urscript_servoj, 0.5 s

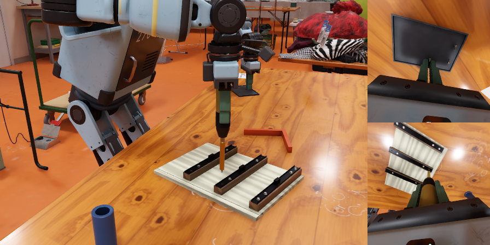R joints 124 64 -105 93 -86 84 7, 511 -417 201, 1 0 -100, 37 -93 0, 32. L joints 56 81 -63 113 -110 67 -109, 354 446 17, 0 0 -100, -60 80 0, 6. Torso joints 439. Base. Camera 731 -1110 471, -38 85 -37, 91 41 -2
servoj([2.1569, 1.1084, -1.8374, 1.6224, -1.4928, 1.4580, 0.1201]) # right
rq_move(181) # right
servoj([0.9737, 1.4180, -1.0933, 1.9702, -1.9117, 1.1613, -1.9043]) # left
rq_move(240) # left
set_torso([0.439])
set_base([0.000, 0.000, 0.0000])

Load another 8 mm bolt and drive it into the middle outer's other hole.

servoj([2.1584, 1.1086, -1.8365, 1.6233, -1.4924, 1.4600, 0.1210]) # right
rq_move(255) # right
servoj([0.9701, 1.4160, -1.0946, 1.9675, -1.9150, 1.1576, -1.9038]) # left
rq_move(236) # left
set_base([0.000, 0.000, 0.0002])
